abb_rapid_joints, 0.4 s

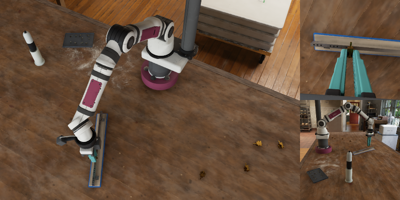R joints 1 51 76 -17 62 -136, 493 -11 826, 0 0 -100, -88 -48 0, 11. Camera 763 382 1848, -48 -27 -84, -49 87 -1
MoveAbsJ [1.2,51.2,76.1,-16.6,61.6,-136.4], vmax, fine, tool0;
g_MoveTo 10.8;

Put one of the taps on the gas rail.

MoveAbsJ [1.5,52.5,77.1,-15.0,58.2,-135.5], vmax, fine, tool0;
g_MoveTo 0.0;
